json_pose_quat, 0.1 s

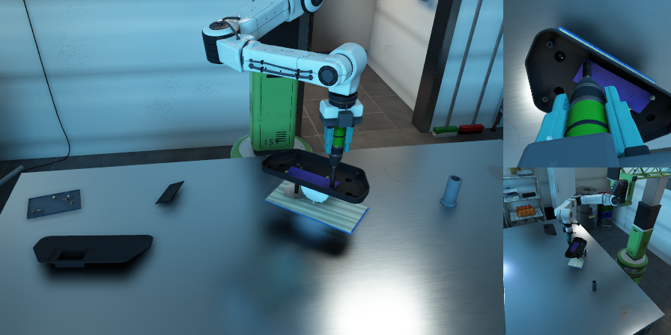R 783 1 254, 0 1 -100, -1 -100 -1, 36. Base. Camera 1739 -351 844, -83 12 -55, 14 99 0
{"arm": {"position": [0.783, 0.001, 0.254], "rotation": [0.003, -1.000, 0.004, -0.001], "gripper": 0.036}, "base": [0.000, 0.000, 0.000]}

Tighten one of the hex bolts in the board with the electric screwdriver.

{"arm": {"position": [0.783, 0.001, 0.249], "gripper": 0.000}}
